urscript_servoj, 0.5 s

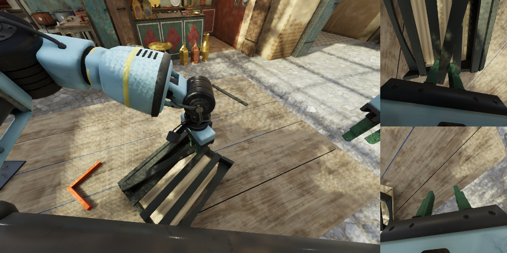R joints 98 74 -48 108 -88 113 -142, 432 -440 255, -1 0 -100, -9 -100 0, 46. L joints 135 12 -109 103 -76 71 31, 438 3 152, 0 0 -100, 82 58 0, 23. Torso joints 391. Base. Head 4 49. Camera 198 5 531, 66 5 -75, 7 -100 0
servoj([1.7125, 1.2947, -0.8444, 1.8896, -1.5368, 1.9744, -2.4823]) # right
rq_move(149) # right
servoj([2.3642, 0.2131, -1.9109, 1.7962, -1.3279, 1.2478, 0.5402]) # left
rq_move(202) # left
set_torso([0.391])
set_base([0.000, 0.000, 0.0000])
set_head([0.0711, 0.8535])

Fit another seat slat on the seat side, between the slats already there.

servoj([1.7079, 1.2974, -0.8499, 1.8912, -1.5395, 1.9653, -2.4836]) # right
servoj([2.3496, 0.1012, -1.9283, 1.7806, -1.3336, 1.1989, 0.9311]) # left
rq_move(255) # left
set_torso([0.394])
set_base([0.000, 0.000, -0.0001])
set_head([0.0710, 0.8521])
